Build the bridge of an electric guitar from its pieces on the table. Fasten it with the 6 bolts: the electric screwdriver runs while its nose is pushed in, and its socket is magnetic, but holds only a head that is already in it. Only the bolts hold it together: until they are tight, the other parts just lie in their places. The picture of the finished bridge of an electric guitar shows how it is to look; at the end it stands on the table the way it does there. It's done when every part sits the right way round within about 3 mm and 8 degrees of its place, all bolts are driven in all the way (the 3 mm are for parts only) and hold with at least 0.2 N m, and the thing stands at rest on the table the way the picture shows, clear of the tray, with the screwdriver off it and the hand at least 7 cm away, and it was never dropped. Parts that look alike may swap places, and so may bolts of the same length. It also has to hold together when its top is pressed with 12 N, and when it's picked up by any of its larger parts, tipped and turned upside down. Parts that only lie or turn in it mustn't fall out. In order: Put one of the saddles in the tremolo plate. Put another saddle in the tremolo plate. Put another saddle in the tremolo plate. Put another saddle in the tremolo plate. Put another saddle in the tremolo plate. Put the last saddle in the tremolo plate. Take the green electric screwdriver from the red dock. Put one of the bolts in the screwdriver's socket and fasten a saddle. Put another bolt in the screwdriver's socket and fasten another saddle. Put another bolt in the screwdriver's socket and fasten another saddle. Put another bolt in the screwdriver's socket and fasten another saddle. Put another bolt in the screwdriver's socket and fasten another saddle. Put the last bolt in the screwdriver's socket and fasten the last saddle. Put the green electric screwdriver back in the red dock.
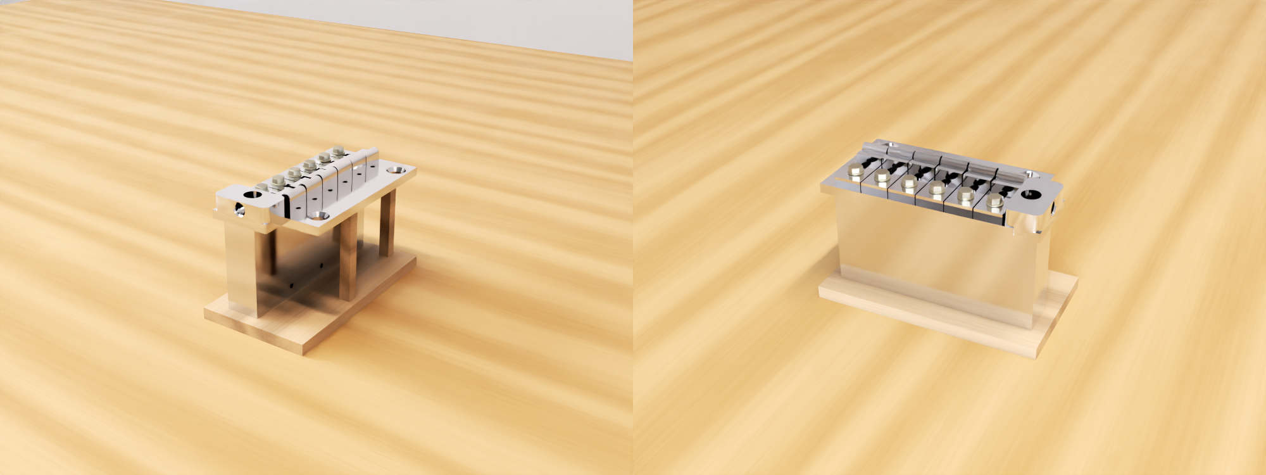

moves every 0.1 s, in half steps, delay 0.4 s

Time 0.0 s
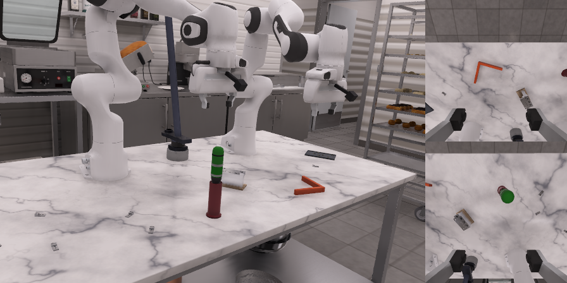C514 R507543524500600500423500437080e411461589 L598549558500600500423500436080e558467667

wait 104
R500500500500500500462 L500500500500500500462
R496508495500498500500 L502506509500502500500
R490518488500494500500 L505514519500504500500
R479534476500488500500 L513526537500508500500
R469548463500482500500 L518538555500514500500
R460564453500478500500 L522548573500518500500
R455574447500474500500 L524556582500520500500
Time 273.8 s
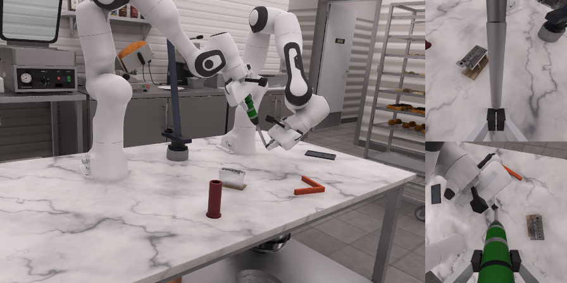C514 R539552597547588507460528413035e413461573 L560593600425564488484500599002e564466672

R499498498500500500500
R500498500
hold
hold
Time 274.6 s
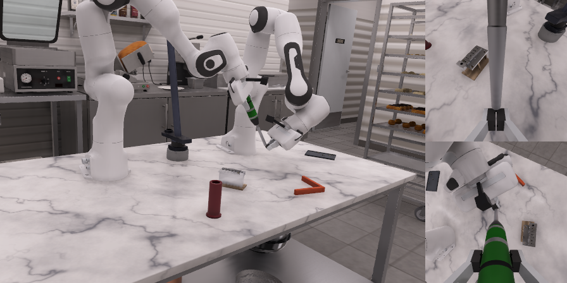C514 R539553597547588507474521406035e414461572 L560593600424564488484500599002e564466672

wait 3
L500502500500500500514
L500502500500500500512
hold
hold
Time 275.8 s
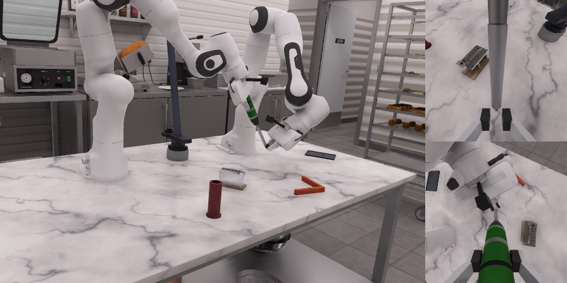C514 R539553597547588507474521406035e413461572 L560594600424564488484500599014e564467672

hold
hold
hold
hold
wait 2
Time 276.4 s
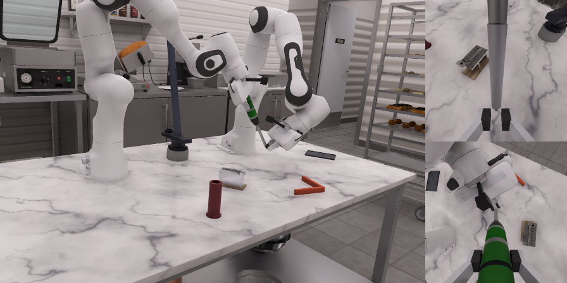C514 R539553597547588507474521406035e414461572 L560594600424564488484500599014e564467672

hold
hold
hold
hold
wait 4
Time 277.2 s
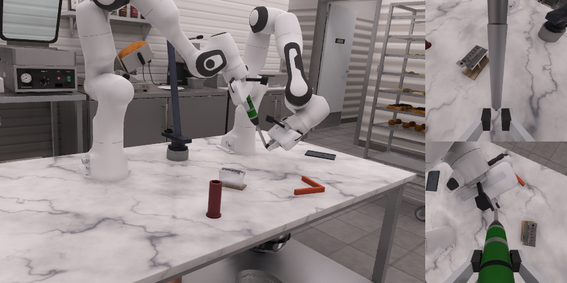C514 R539553597547588507474521406035e414461572 L560594600424564488484500599014e564467672

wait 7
R497496500 L503496500
R493488498 L510490502
R490484495 L524486506500498500500
R489486491501500504500 L534490513504492499500
R489492483499500511500 L547496518507484496496
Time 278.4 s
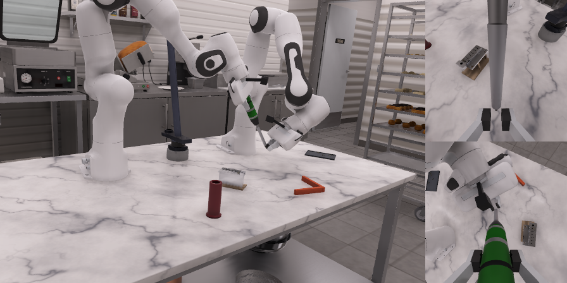C514 R539553597547588507474521406035e414461572 L560594600424564488484500599014e564467672

R487502469497500518500 L556502526510476497500
R484510459497500524500 L567506533515470496500
R482518447496500529500 L572510536517466496500
R481522440496500532500 L573512537517466496500
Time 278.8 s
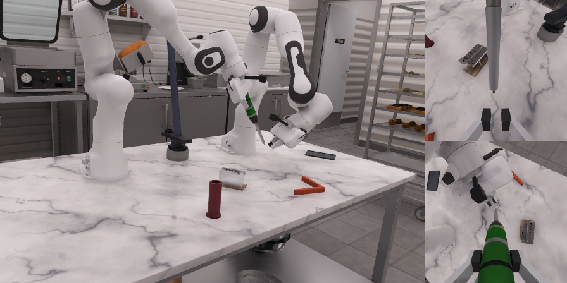C514 R537550595546589507473521406035e411461570 L564591601425565486481499598014e564466674

R481524437496500532500 L571514537517468496500
R479522441495500531500 L569514536516468494500
R482524450494502526500 L568514540516466494500
R485526460496502519500 L566516544516466494500
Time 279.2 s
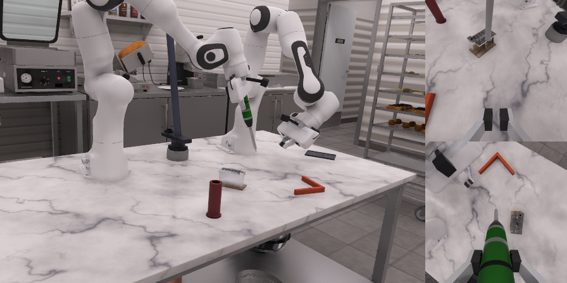C514 R533553585526596505470513405035e412462569 L580593609432569477458488590009e565465678

R491528474497500515500 L564516548517466496500
R494524484 L561516551519466495500
R496518495498500504500 L561518553518466493500
R499512498 L559516555516468494500
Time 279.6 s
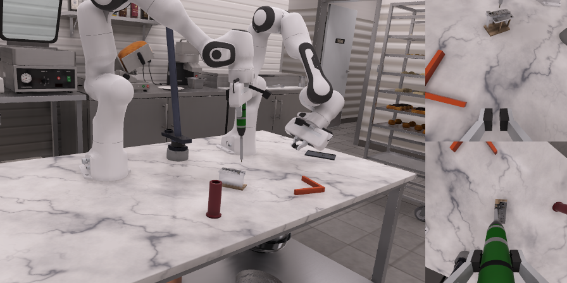C514 R530558575507600502469504405035e415462571 L593595616440574470439481577009e566465680

L556516560517468496500
L556514563519466495500
L557516567518466493500
L557514570516466494500
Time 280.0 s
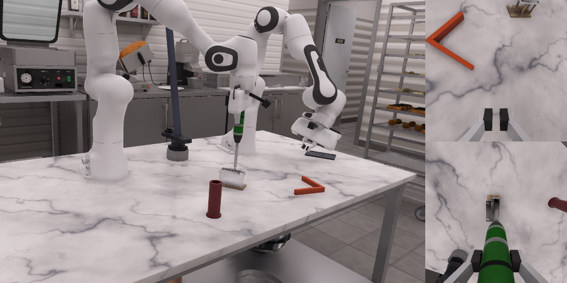C514 R528563571500600501468501405035e420462574 L607599627451580466421475555009e568465682

L552514571517468496500
L552512571519468495500
L549512571518466493500
L548512572516466494500
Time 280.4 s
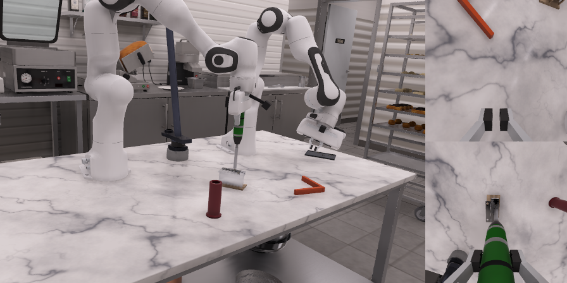C514 R528564571500600500468500405035e420462575 L619602641462586465409472530009e570465685

L544516570517466496500
L544516568519466495500
L541516567519468495500
L538516567518468493500
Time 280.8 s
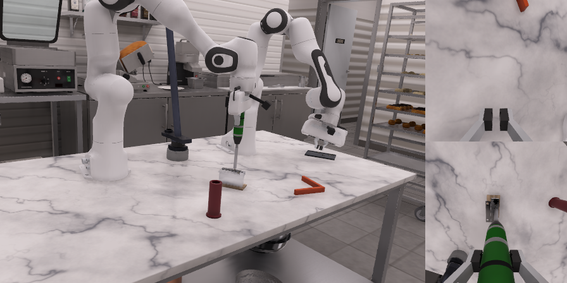C514 R528564571500600500468500405035e420462575 L630605656474591468404473502009e573466687

L535516567516466494500
L537514566517466496500
L536514564519466495500
L536516564519468495500
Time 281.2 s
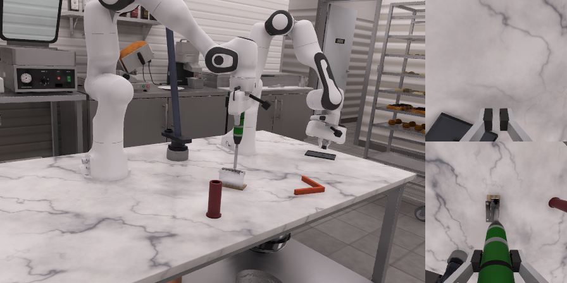C514 R528564571500600500468500405035e420462575 L639608671484595475406477475009e577467689

L534516565516468494500
L532516562516468494500
L530514554516472494500
L525516545513478497500
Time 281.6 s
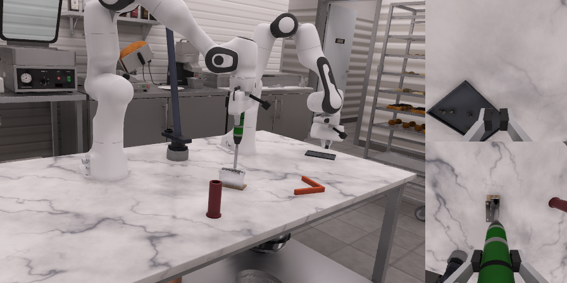C514 R528564571500600500468500405035e420462575 L647611686492598484415485449009e582469689

L520516536510482497500
L512516524506488498500
L506516510504494499500
L502514506
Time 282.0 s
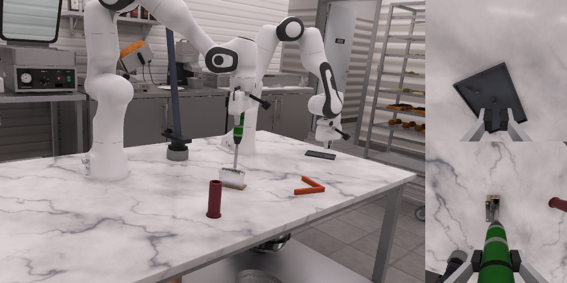C514 R528564571500600500468500405035e420462575 L654615699498600495429495430009e588473688

hold
hold
hold
hold
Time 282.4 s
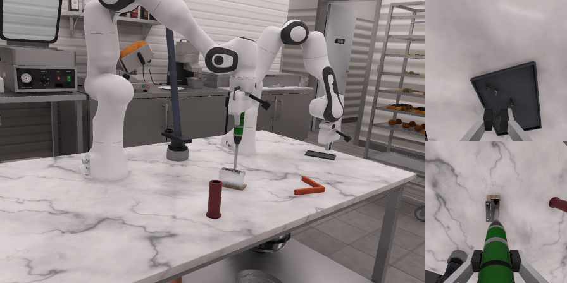C514 R528564571500600500468500405035e420462575 L657618705500600500436500423009e593476687

hold
hold
hold
hold
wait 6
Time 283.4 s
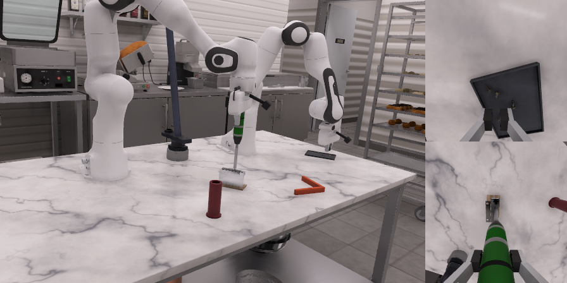C514 R528564571500600500468500405035e420462575 L657619705500600500436500423009e594476687

hold
hold
hold
hold
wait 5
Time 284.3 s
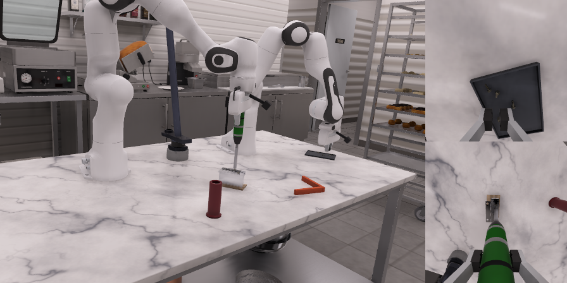C514 R528564571500600500468500405035e420462575 L657619705500600500436500423009e594476687

hold
hold
hold
hold
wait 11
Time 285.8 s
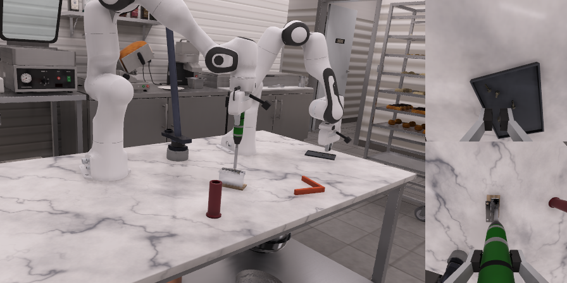C514 R528564571500600500468500405035e420462575 L657619705500600500436500423009e594476687

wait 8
R500500500
hold
R500502500
R502502499 L500506500500498500500
R502504499 L497516500500494500500
L496522501500494500500
L497522500500494500500
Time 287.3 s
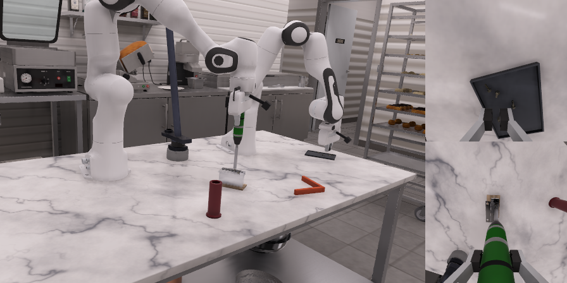C514 R528565571500600500468500405035e420462575 L657619705500600500436500423009e594476687

R500500500 L500516500
L500510500
R500500500
L500502500
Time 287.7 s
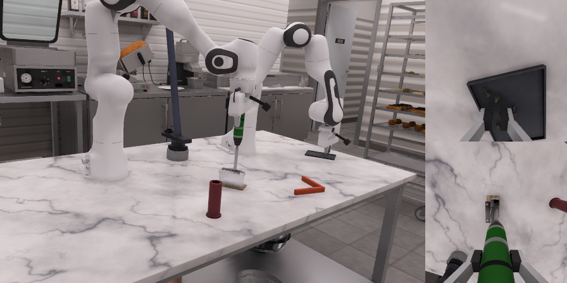C514 R528565571500600500468500405035e421462576 L656622705500600500439500421009e596478686

R500500500
L498502501
R500500500 L499502498
L499504498
hold
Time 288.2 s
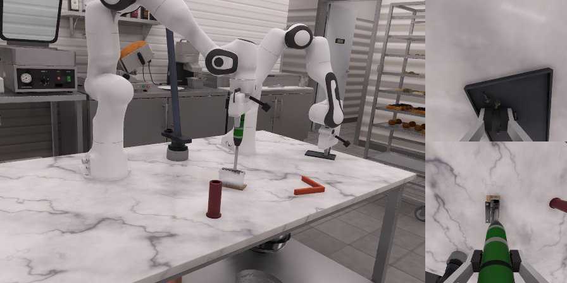C514 R528566571500600500468500405035e421462576 L656624705500600500440500420009e598480686

hold
hold
hold
hold
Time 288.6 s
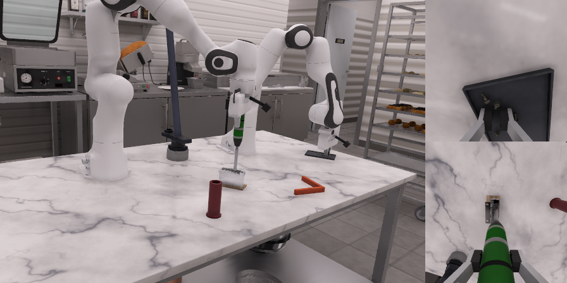C514 R528566571500600500468500405035e422462576 L656625705500600500440500420009e598480686

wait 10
R500500500
hold
R500502500
hold
R500500500
hold
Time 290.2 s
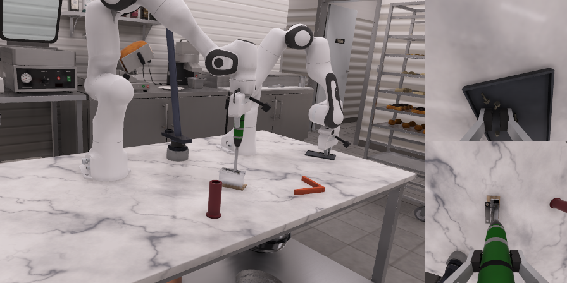C514 R528566571500600500468500405035e422462576 L656625705500600500440500420009e598480686

R500500500
hold
R500500500
L500500500
R500500500
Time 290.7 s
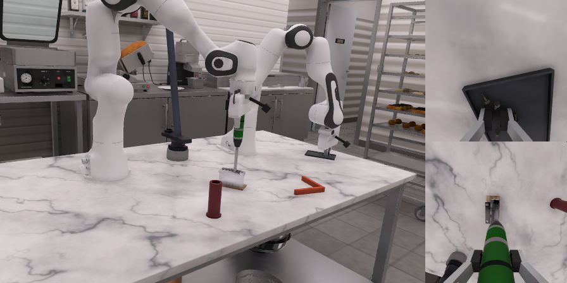C514 R528567571500600500468500405035e422462576 L656625705500600500440500420009e598480686

L500498500
hold
hold
hold
hold
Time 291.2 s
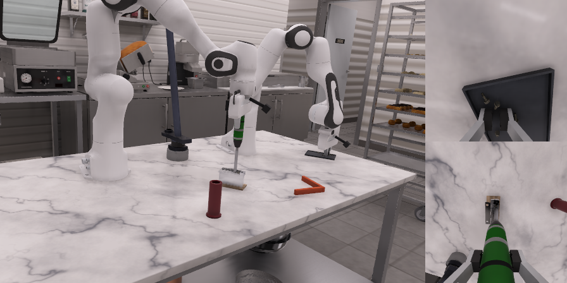C514 R528567571500600500468500405035e422462576 L656625705500600500440500420009e598480686

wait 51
R500502500
R500504500
R500508500
R500510500
R500512500
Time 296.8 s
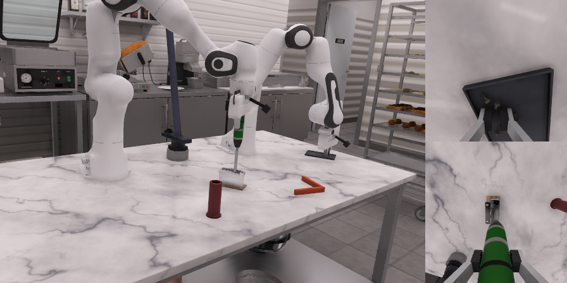C514 R528567571500600500468500405035e422462577 L656625705500600500440500420009e598480686

R498512501
R498512501
R498512501
hold
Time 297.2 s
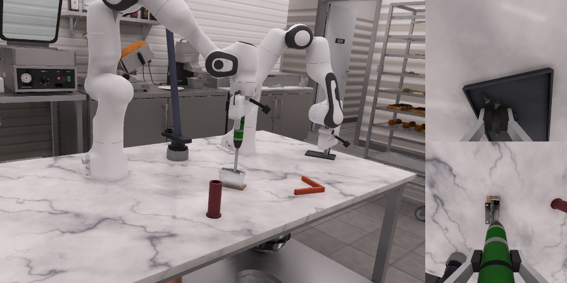C514 R528568571500600500468500405035e423462577 L656625705500600500440500420009e598480686

R498512501
hold
hold
R497514500
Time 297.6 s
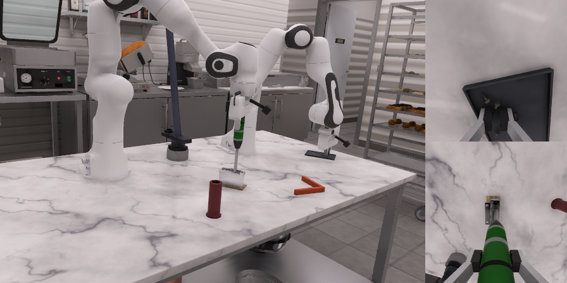C514 R529568571499600500468500405035e423462578 L656625705500600500440500420009e598480686

hold
hold
hold
R498514501
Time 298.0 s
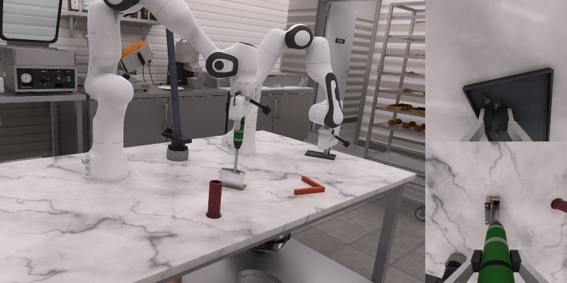C514 R529569571499600500469500405035e423462578 L656625705500600500440500420009e598480686

hold
R498516501
hold
hold
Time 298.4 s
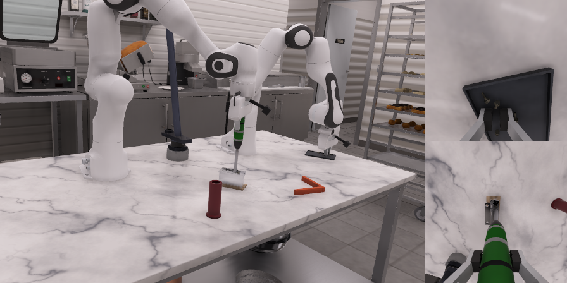C514 R529569571499600500468500405035e423462578 L656625705500600500440500420009e598480686

hold
hold
R497516500
hold
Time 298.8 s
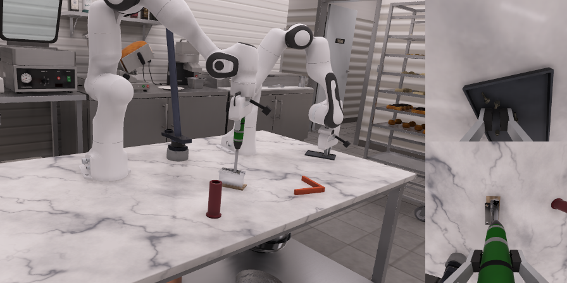C514 R529569571499600500468500405035e424462578 L656625705500600500440500420009e598480686

hold
hold
R497516500
hold
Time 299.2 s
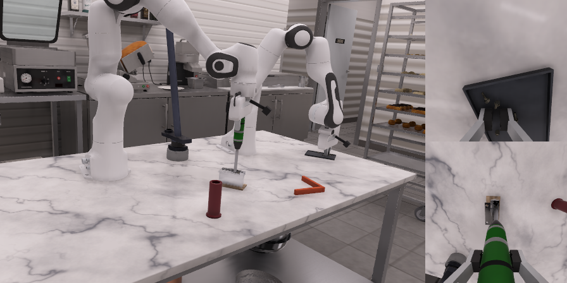C514 R529569571499600500468500405035e424462578 L656625705500600500440500420009e598480686

hold
hold
R497516500
hold
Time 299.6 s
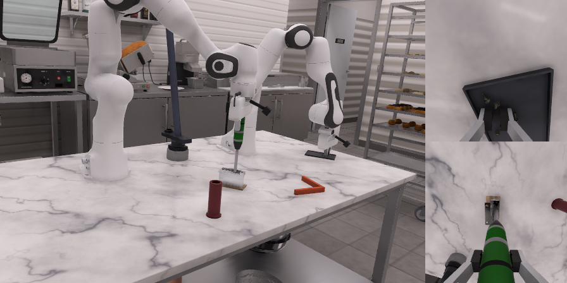C514 R529569571499600500468500405035e424462578 L656625705500600500440500420009e598480686

hold
hold
hold
R497516500
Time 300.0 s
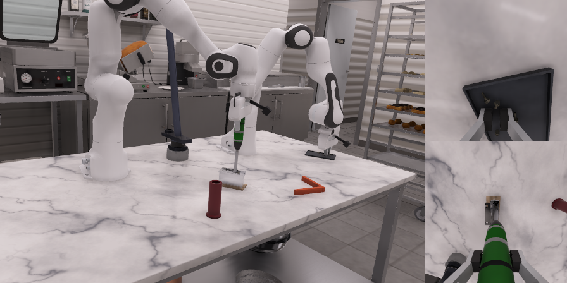C514 R529569571499600500468500405035e424462578 L656625705500600500440500420009e598480686

hold
hold
hold
R497514500
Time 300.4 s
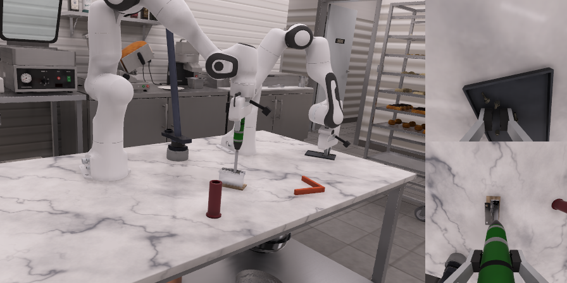C514 R529569571499600500469500405035e424462578 L656625705500600500440500420009e598480686

R497510500
R499506498
R500500500
R498498501
R498498501 L500502500
hold
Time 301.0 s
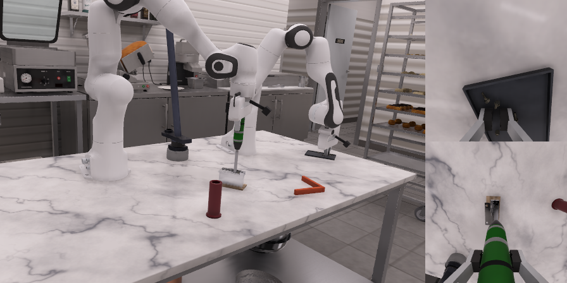C514 R529569571500600500468500405035e424462578 L656625705500600500440500420009e598480686

hold
hold
hold
hold
